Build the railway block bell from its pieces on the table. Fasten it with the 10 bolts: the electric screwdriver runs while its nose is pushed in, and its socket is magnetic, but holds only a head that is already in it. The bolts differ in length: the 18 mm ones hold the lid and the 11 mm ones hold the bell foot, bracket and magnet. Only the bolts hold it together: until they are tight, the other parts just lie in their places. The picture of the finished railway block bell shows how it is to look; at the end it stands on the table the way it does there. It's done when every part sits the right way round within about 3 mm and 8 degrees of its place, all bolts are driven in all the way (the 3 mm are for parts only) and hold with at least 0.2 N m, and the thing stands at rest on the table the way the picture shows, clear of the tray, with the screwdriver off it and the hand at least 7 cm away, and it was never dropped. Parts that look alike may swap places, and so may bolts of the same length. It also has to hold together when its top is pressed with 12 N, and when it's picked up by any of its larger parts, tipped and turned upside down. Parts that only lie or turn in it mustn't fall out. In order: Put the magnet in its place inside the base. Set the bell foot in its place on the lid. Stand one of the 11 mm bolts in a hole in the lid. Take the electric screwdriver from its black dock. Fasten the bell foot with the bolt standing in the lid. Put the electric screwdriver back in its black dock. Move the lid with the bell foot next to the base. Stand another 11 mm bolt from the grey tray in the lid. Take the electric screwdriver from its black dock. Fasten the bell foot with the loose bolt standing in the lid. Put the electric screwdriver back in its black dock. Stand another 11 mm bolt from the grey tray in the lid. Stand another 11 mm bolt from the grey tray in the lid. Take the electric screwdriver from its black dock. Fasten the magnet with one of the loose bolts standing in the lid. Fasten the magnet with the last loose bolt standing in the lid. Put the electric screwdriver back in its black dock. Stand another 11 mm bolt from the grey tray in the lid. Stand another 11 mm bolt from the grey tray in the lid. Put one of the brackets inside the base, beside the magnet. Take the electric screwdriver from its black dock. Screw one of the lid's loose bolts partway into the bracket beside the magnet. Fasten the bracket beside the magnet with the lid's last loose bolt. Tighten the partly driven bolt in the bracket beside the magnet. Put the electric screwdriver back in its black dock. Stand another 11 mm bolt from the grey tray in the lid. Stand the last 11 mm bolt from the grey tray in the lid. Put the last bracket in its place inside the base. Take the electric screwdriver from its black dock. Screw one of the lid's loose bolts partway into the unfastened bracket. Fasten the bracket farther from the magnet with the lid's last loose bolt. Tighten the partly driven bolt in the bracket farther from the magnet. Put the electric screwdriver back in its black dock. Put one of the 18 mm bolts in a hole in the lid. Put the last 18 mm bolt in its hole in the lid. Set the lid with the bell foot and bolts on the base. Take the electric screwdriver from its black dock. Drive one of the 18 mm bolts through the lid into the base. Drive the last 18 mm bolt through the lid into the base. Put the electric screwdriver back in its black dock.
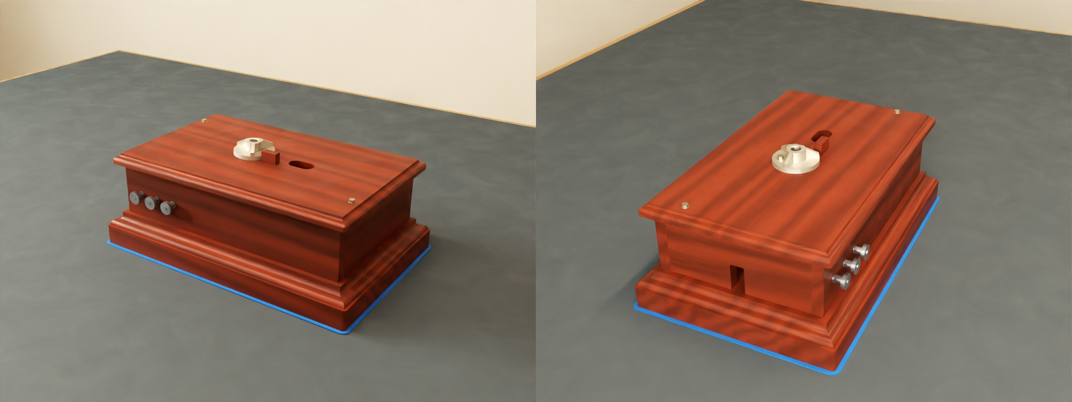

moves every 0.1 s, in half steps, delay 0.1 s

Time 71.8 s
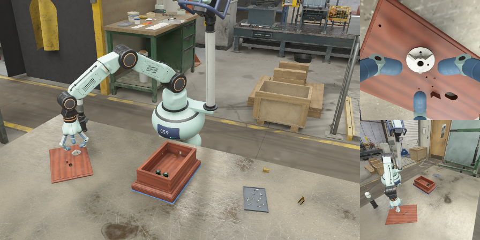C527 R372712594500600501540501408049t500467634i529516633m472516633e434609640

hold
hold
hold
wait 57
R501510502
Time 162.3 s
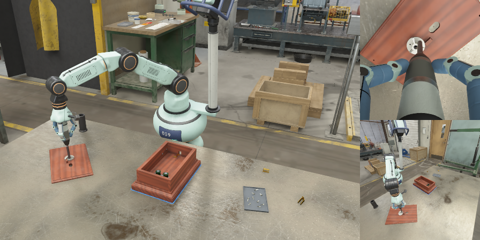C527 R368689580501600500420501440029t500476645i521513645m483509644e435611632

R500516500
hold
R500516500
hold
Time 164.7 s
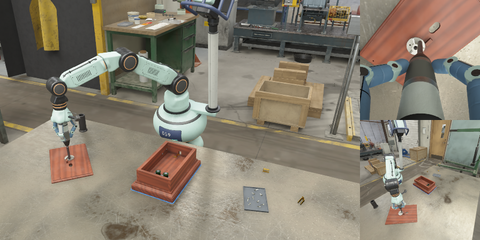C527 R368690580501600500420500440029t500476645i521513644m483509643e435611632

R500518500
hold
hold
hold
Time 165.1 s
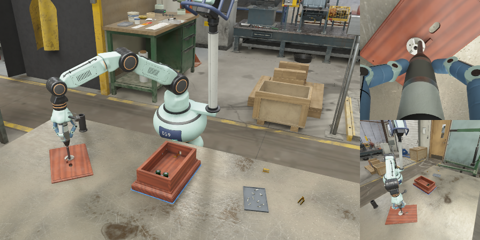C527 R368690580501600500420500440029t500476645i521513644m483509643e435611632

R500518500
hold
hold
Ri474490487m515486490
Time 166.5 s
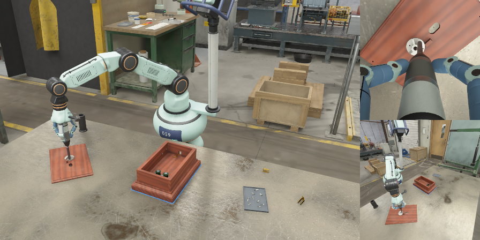C527 R368690580501600499420500440029t500476645i521513644m484510643e435611632

R498512501
R498506501502498499500
R498502501502492499500
R501498502503486501500m517488489
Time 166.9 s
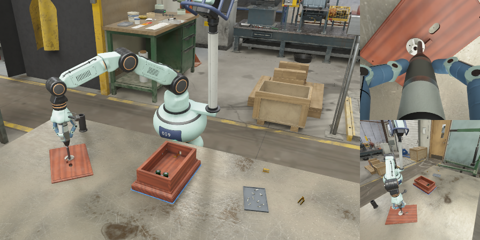C527 R368690580502600500422501438029t500476645i520514645m483509644e435611632

R501500502503482501500i477487487
R500500500500486500500m518489489
R498502501500500500500i478486487
R499500503503508501500m519489489
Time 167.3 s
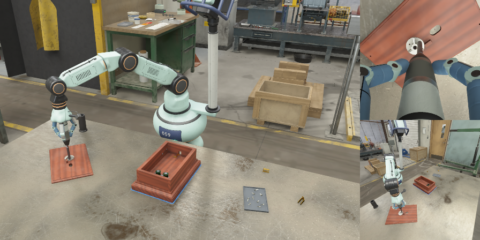C527 R368689580502600499427501432029t500476645i519514644m482509644e435611633

R500500500503498501500
R500498500500492500500
R499498503500502500500
R499496503500508500500i479485487
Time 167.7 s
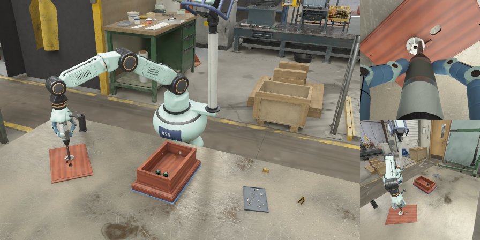C527 R368689580502600500427501432029t500476645i519514644m482509644e435611633

R500496500501498502500
R500494500501492502500
R500494500502502499500
R500494500500508500500t500518491m519490488
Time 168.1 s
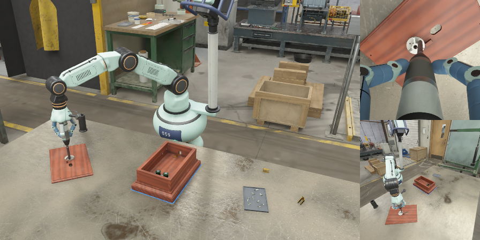C527 R368689580502600500427501432029t500476645i520514645m482509644e435611632

R500494500500500500500
R500492500
R500492500500506500500
R502494499500514500500
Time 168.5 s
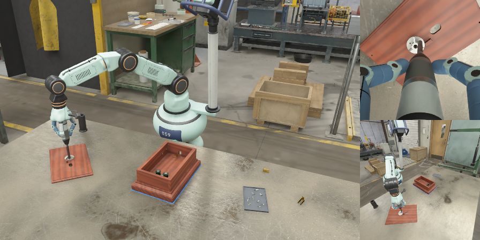C527 R368688580501600500425501434029t500476645i520514644m482509644e435611633

R503496501500510500500i479485487
hold
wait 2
R500496500
hold
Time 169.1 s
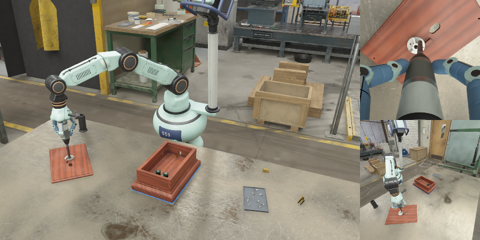C527 R368688580501600500422501437029t500476645i520514644m482509644e436611633

R500498500i479484487
hold
hold
hold
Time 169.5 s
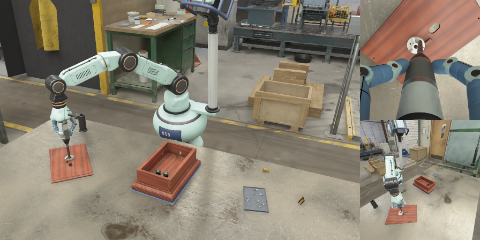C527 R368688580501600500422501437029t500476645i520513645m482509644e435611633

Rm520490489
hold
hold
hold
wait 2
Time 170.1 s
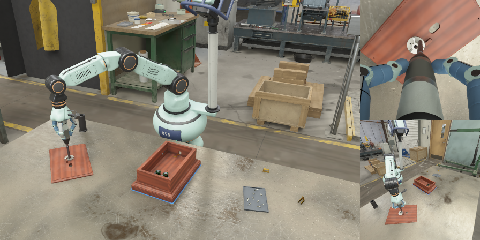C527 R368688580501600500422501437029t500476645i520513645m483509644e435611633

hold
hold
hold
hold
hold
hold
Ri479484487
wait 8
R500492500
R500480500
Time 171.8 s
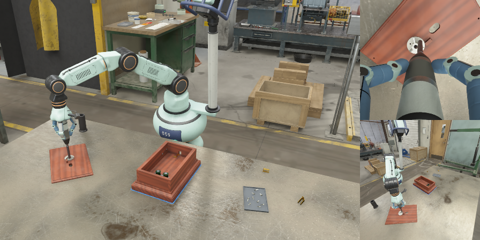C527 R368688580501600500422501437029t500476645i520513645m483509644e435611633

R499470512500502500500
R498464532500508500500
R498462555500512500500
R498466575500514500500
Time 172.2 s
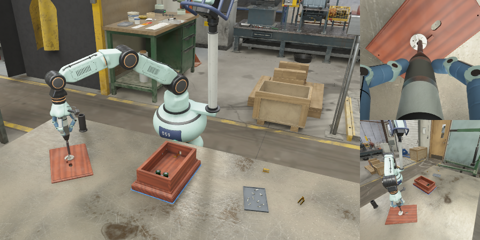C527 R368681585501600500420501440029t500476645i520513645m483509644e437604637

R497468587500516500500
R496470589500518500500
R497472591502518499500
R498472593502518499500
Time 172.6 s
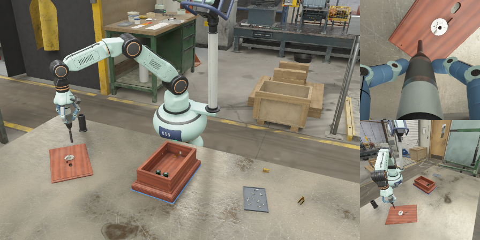C527 R367675604501600499413501451029t500476645i520513645m483509644e442593647

R497474591502518499500
R496474589502518499500
R495474588502520499500
R496474585500520500500
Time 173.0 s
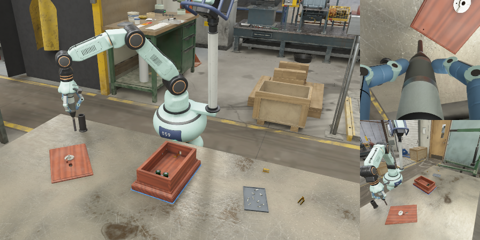C527 R366670624501600500407501464029t500476645i520513645m483509644e445586655

R495474588500518500500
R494476590502518499500
R493478589502516499500
R494482581502514499500
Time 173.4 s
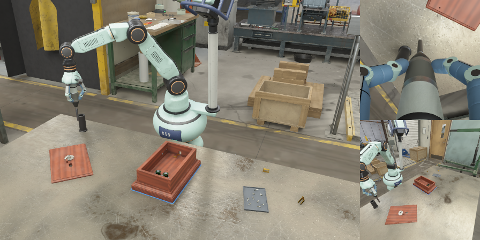C527 R365665644501600499403501478029t500476645i520513645m483509644e447582663

R495486570502512499500
R497490555502510499500
R498496541500508500500
R499504525501506502500
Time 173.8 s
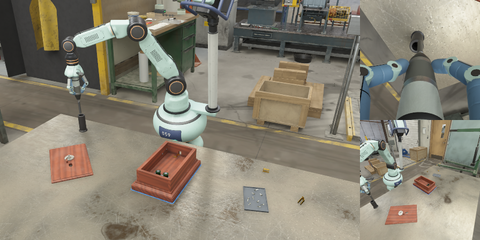C527 R364663658502600499401502486029t500476645i520513645m483509644e448581667

R501506511
R500502504502502499500
hold
R500498500i479485487
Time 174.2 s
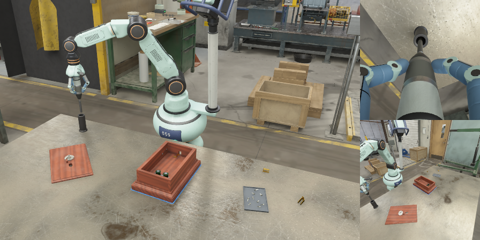C527 R364664661502600500401502489029t500476645i520513645m483509644e447581667

hold
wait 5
R500500500t500518492i478486487m519489488
R496512502498500501500
R493528504
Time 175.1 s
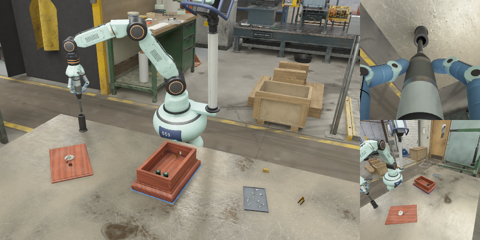C527 R364664660502600500401501488029t500476645i520513645m483509644e447581667

R495546503
R498562501
R502570499
R502570499
